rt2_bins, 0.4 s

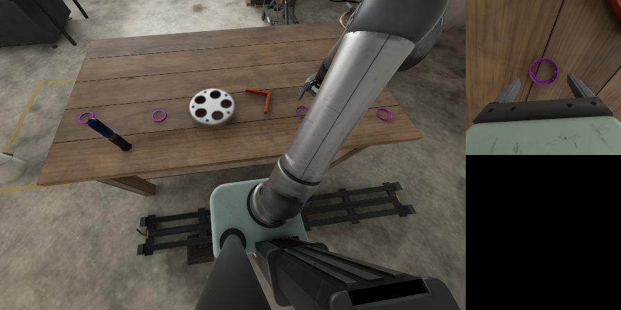R 452 -277 57, 0 0 -100, 90 44 0, 98. Base. Camera -9 142 633, 40 -5 -91, -13 -99 0

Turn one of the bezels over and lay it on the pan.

0 128 128 122 128 128 129 28 128 128 128
